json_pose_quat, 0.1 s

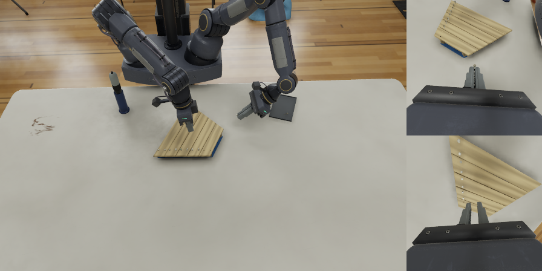R 524 97 130, -1 14 -99, -100 -9 -1, 14. L 429 294 78, 6 -72 -69, -100 -8 1, 2. Base. Camera 1290 173 1011, -63 -2 -77, 1 100 -4
{"right": {"position": [0.524, 0.097, 0.130], "rotation": [0.051, -0.736, 0.673, 0.051], "gripper": 0.014}, "left": {"position": [0.429, 0.294, 0.078], "rotation": [0.269, 0.678, -0.621, 0.288], "gripper": 0.002}, "base": [0.000, 0.000, 0.000]}

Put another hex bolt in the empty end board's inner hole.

{"right": {"rotation": [0.052, -0.736, 0.673, 0.051]}, "left": {"position": [0.461, 0.246, 0.082], "rotation": [0.329, 0.644, -0.588, 0.362], "gripper": 0.000}}
